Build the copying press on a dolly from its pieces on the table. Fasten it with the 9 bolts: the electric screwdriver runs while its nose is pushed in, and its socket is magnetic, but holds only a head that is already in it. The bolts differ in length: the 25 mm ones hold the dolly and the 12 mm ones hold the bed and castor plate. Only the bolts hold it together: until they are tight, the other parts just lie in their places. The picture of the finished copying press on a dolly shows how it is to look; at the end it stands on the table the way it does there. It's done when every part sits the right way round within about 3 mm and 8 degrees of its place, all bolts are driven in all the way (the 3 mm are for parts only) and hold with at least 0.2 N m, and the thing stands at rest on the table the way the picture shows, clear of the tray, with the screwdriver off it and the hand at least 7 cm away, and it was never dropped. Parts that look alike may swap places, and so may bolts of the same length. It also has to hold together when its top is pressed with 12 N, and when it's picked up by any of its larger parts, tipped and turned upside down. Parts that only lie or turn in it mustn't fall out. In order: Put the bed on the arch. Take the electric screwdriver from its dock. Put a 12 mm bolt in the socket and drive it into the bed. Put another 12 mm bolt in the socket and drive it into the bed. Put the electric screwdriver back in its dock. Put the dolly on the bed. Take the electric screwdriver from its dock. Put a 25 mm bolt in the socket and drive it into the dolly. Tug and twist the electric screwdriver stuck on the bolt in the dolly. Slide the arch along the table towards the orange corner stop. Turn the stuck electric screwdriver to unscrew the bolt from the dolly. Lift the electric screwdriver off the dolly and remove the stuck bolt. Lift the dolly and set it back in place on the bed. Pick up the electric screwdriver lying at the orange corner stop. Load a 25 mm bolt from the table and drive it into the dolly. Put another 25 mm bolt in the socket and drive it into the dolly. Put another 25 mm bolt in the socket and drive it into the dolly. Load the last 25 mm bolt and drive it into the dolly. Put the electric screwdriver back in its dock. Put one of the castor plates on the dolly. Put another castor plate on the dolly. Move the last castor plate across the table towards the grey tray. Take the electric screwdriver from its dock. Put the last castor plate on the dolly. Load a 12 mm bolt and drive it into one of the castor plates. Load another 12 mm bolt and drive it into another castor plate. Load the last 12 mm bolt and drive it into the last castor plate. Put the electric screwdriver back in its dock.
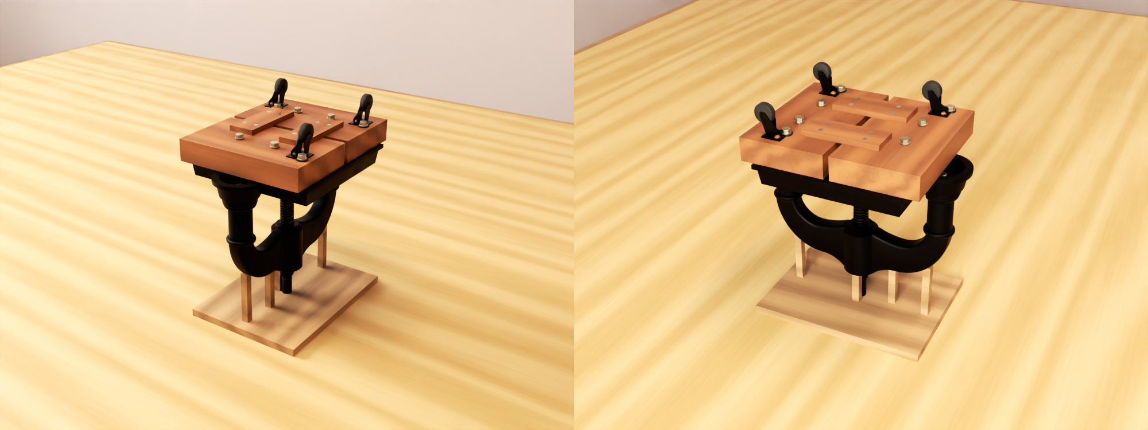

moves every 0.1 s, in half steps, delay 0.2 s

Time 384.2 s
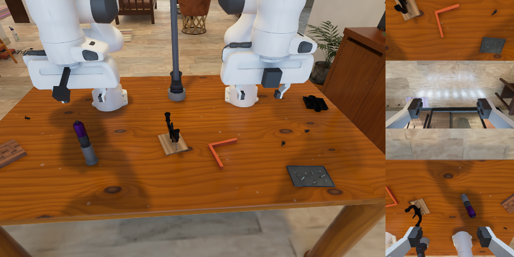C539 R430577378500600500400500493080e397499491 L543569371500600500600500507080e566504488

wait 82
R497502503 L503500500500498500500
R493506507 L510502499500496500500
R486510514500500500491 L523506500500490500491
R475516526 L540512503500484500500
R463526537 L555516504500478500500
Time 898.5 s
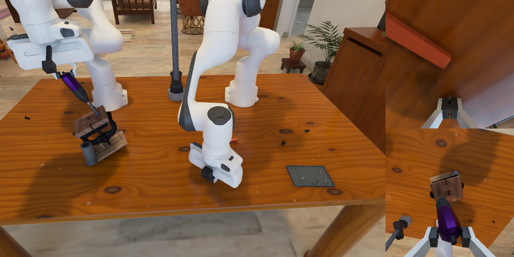C539 R404576411505600505404507474031e390500526 L521662380500600500578500438001e534532464

hold
hold
L500498500
L500496500
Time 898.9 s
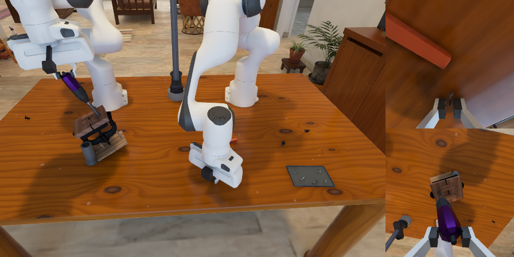C539 R404576411505600506404506475031e390500526 L521662380500600500578500438010e534532464

L500490500
L500484500
L500476500
L500472500
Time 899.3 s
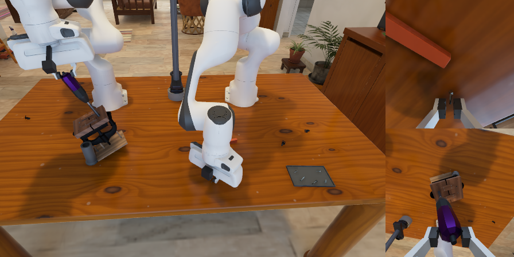C539 R404576411506600505403507475031e390500526 L521660381500600499578500438010e535530465

L500472500
L500474500
L499478501
L499486501
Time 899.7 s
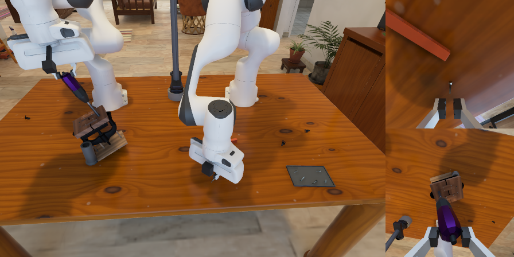C539 R404576411505600505404506475031e390500526 L521655380500600499578500438010e536527467

L499492499
hold
L500498500
hold
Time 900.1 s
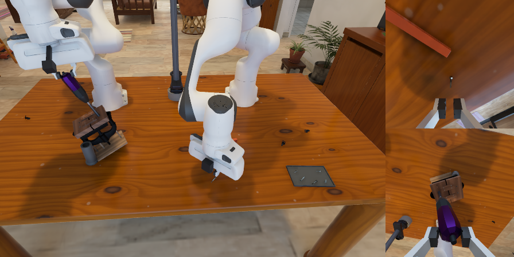C539 R404576411505600505404506474031e390500526 L521652381500600500578500438010e536526468

hold
hold
hold
hold
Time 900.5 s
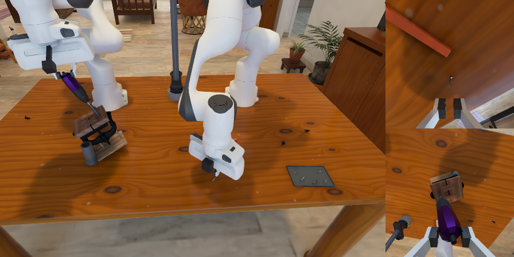C539 R404576411505600505403507475031e390500526 L521652381500600500578500438010e536526468

hold
hold
hold
hold
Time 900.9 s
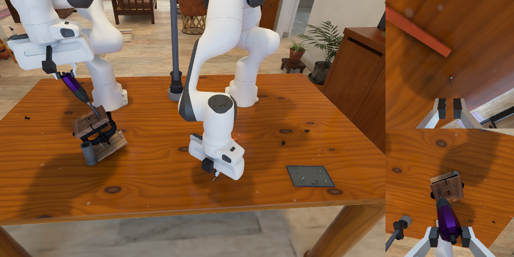C539 R404576411506600505404507475031e390500526 L521652381500600500578500438010e536526468

hold
hold
hold
hold
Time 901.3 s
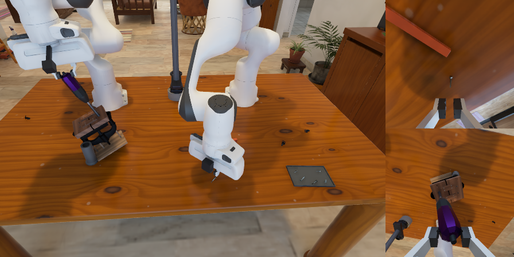C539 R404576411506600505404507475031e390500526 L521652381500600500578500438010e536526468

R501492499
R501490499
hold
hold
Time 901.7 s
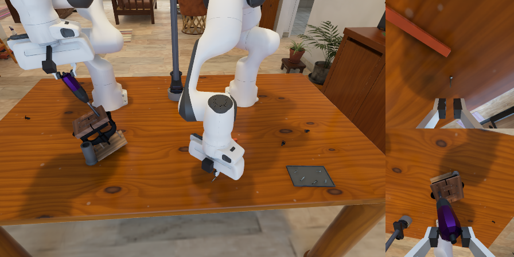C539 R405576411506600505404507475031e390500526 L521652381500600500578500438010e536526468

R499490499
hold
hold
hold
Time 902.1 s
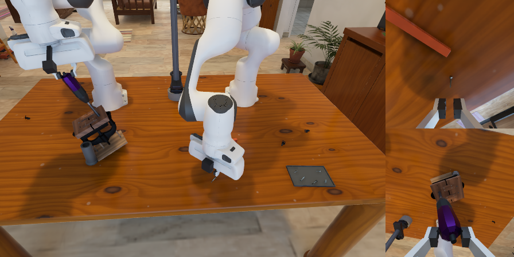C539 R405576411505600505404507474031e390500526 L521652381500600500578500438010e536526468

hold
hold
hold
hold
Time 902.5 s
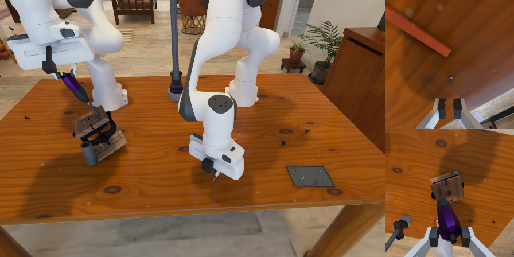C539 R404576411505600505404507475031e390500526 L521652381500600500578500438010e536526468

hold
hold
hold
hold
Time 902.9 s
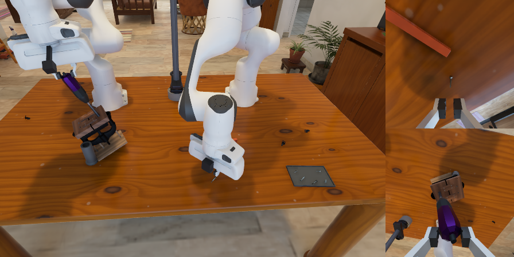C539 R404576411505600505404506475031e390500526 L521652381500600500578500438010e536526468

hold
hold
hold
hold
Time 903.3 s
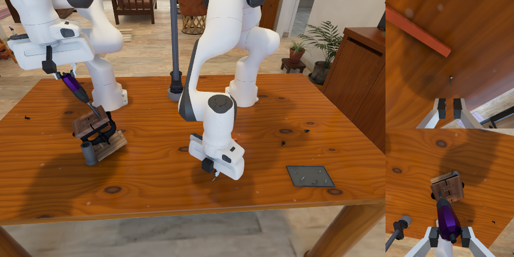C539 R404576411505600505404507475031e390500526 L521652381500600500578500438010e536526468

hold
hold
hold
hold
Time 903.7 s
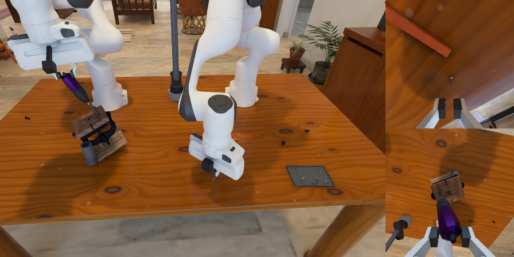C539 R404576411506600505404507475031e390500526 L521652381500600500578500438010e536526468

hold
hold
hold
hold
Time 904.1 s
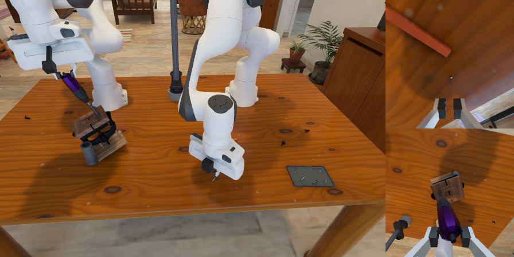C539 R404576411506600505404507475031e390500526 L521652381500600500578500438010e536526468

hold
hold
hold
hold
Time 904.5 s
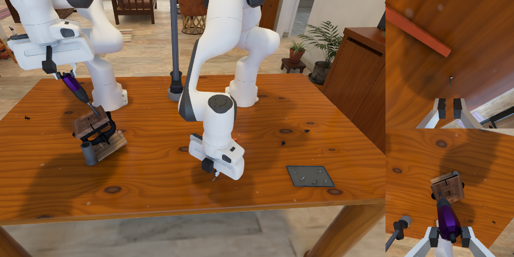C539 R404576411505600505404507475031e390500526 L521652381500600500578500438010e536526468

hold
hold
hold
hold
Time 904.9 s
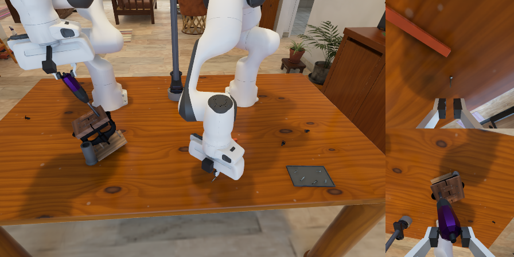C539 R404576411506600505404507475031e390500526 L521652381500600500578500438010e536526468

hold
hold
hold
hold
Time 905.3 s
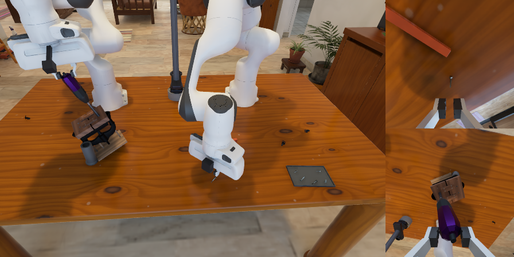C539 R404576411505600505403506475031e390500526 L521652381500600500578500438010e536526468

hold
hold
hold
R499490499499500501492
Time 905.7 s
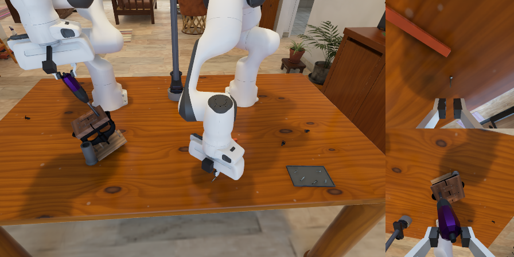C539 R404576411505600505403506475031e390500526 L521652381500600500578500438010e536526468

hold
hold
hold
hold
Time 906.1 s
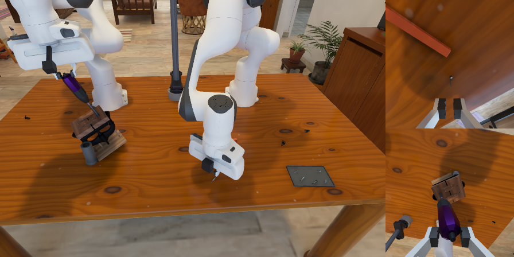C539 R404576411506600506404507474030e390500526 L521652381500600500578500438010e536526468

hold
hold
hold
hold
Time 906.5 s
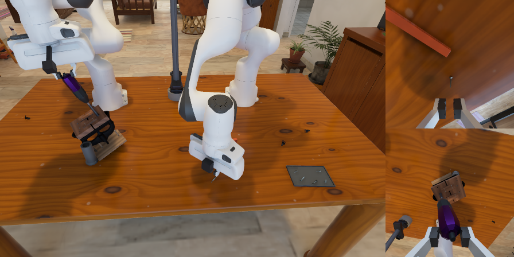C539 R404576411505600505404507474030e390500526 L521652381500600500578500438010e536526468

hold
hold
hold
hold
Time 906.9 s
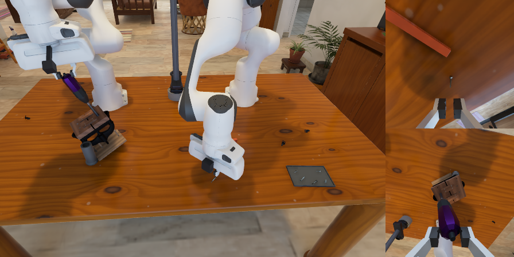C539 R404576411505600505404506474030e390500526 L521652381500600500578500438010e536526468

hold
hold
hold
hold
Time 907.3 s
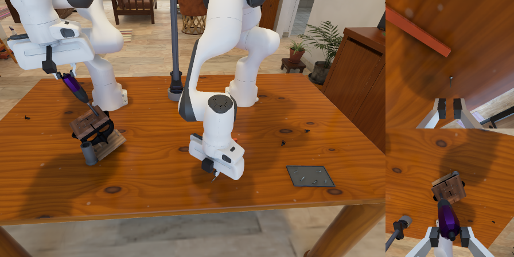C539 R404576411505600505404506474030e390500526 L521652381500600500578500438010e536526468

hold
hold
R499496501500500500491
R500506503501500501491
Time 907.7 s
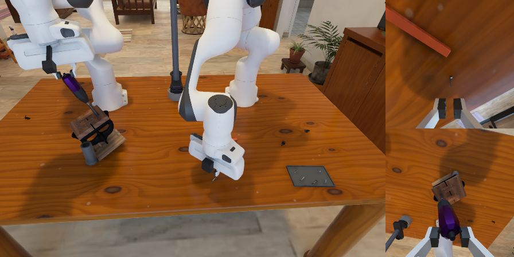C539 R404575411506600505404507474026e390500526 L521652381500600500578500438010e536526468

hold
R499506501501500501494
hold
R497504503501500499497
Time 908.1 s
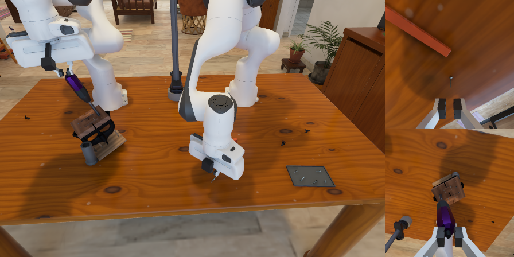C539 R405574411505600504403506475008e390500526 L521652381500600500578500438010e536526468

hold
R499504501501500501497
R499504501500500503497
R499504501501500501497
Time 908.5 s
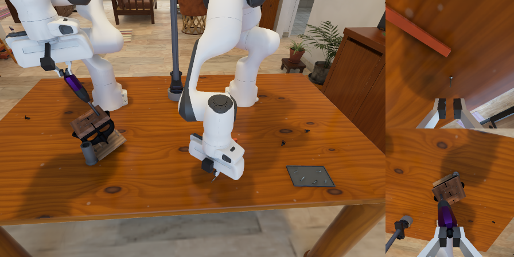C539 R404574411506600504404507475008e390500526 L521652381500600500578500438010e536526468

R499504501500500500497
R499504501500500500497
R497504503500500503497
R499504501500500503497
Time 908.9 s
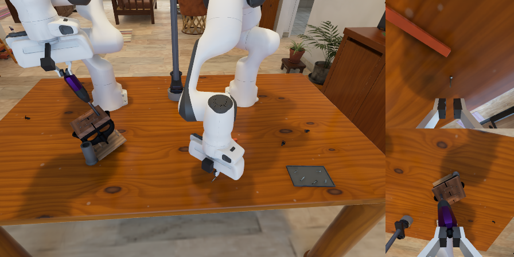C539 R405574411506600505403507475008e390500526 L520652381500600500578500438010e536526468

R499504501
hold
R499504501501498501497
hold
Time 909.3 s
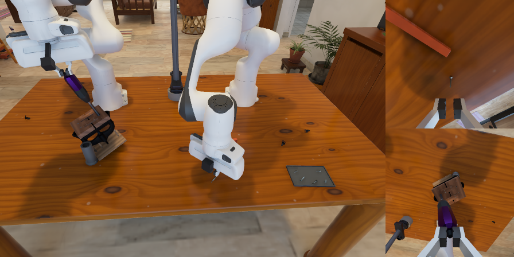C539 R405574411506600504403507475008e390500526 L521652381500600500578500438010e536526468

hold
R499504501500500500497
R499504501500500500497
R499504501500500503497
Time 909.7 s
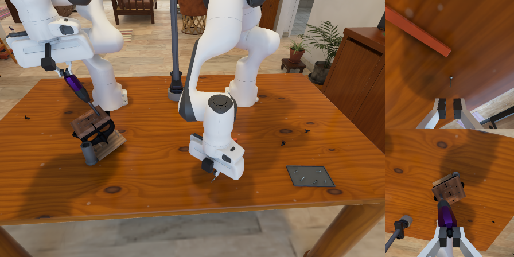C539 R405574411506600505404507474008e390500526 L521652381500600500578500438010e536526468

R500504503500500503497
R501506504
R503506506
R507506507
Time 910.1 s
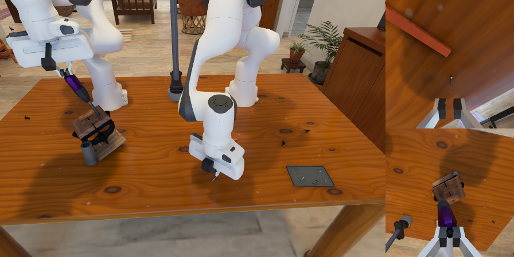C539 R405574411506600505404507475008e390500526 L521652381500600500578500438010e536526468

R509504508499500501497
R510506510499500501497
R511506511500500503497
R511508511501500501497
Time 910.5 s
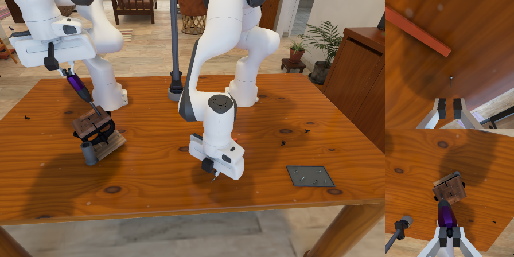C539 R406574412506600504403506475008e390500528 L521652381500600500578500438010e536526468

R513508510
R513508510500500503497
R514508511
R514508514499498501497
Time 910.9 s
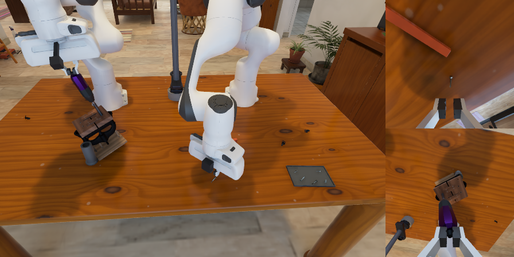C539 R409574414505600504403506475008e390501530 L521652381500600500578500438010e536526468

R514510514499498501500
R514510511
R514508511
R513508510
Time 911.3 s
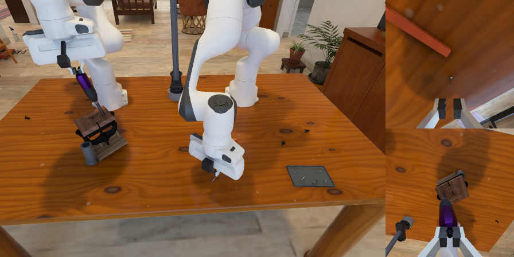C539 R412575416504600503403505474008e390501532 L521652381500600499578500438010e536526468

R513508510499500501500
R513510510500500503497
R513510513500500503497
R511512511
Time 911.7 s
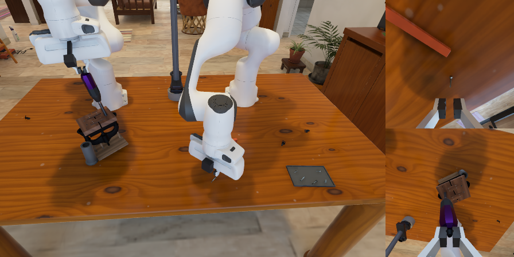C539 R415575418503600502403504474007e389502533 L521652381500600500578500438010e536526468

R513512510
R513516510
R513506510
R494496497
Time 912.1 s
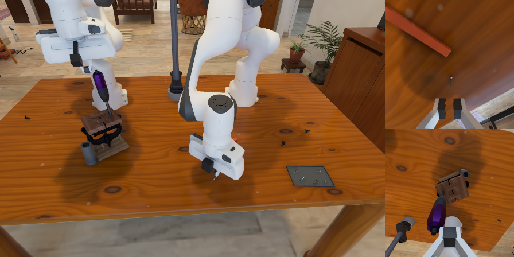C539 R418576420502600502403503474000e389502535 L521652381500600500578500438010e536526468

hold
hold
hold
hold
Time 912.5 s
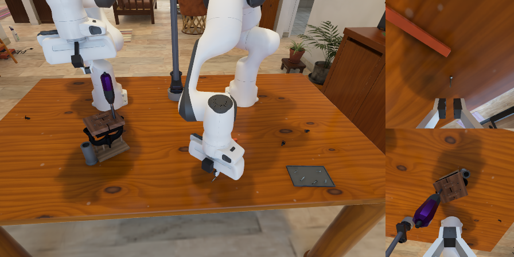C539 R417576420502600502403503474000e389502535 L521652381500600500578500438010e536526468

hold
hold
hold
hold
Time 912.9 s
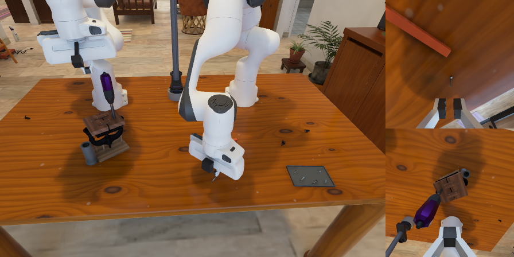C539 R418576420502600502403503474000e389502535 L521652381500600500578500438010e536526468

hold
hold
hold
hold
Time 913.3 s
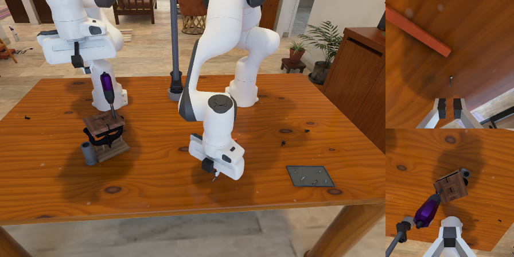C539 R418576420502600502403503474000e389502535 L521652381500600500578500438010e536526468

hold
hold
hold
hold
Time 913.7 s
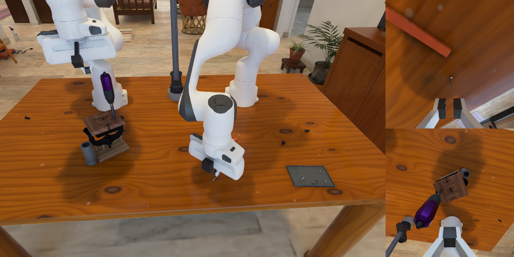C539 R418576420502600502403503474000e389502535 L521652381500600500578500438010e536526468

hold
hold
hold
hold
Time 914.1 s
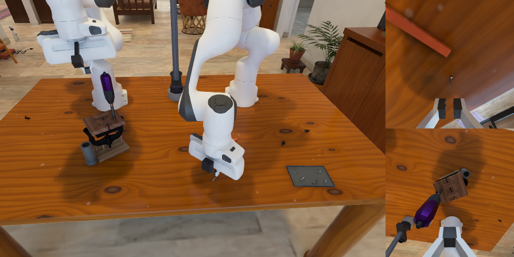C539 R418576420502600502403503474000e389502535 L521652381500600500578500438010e536526468

hold
hold
hold
hold
